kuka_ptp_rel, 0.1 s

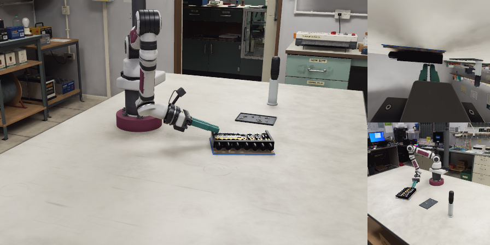R joints 57 62 140 78 88 -48, 311 -67 47, 84 42 -35, -44 90 1, 6. Camera 661 -1350 532, -32 89 -33, 94 34 1

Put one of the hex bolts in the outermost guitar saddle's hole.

PTP_REL {A1 0.00, A2 0.35, A3 -0.21, A4 0.02, A5 0.04, A6 -0.16}
GRIP(0.0)
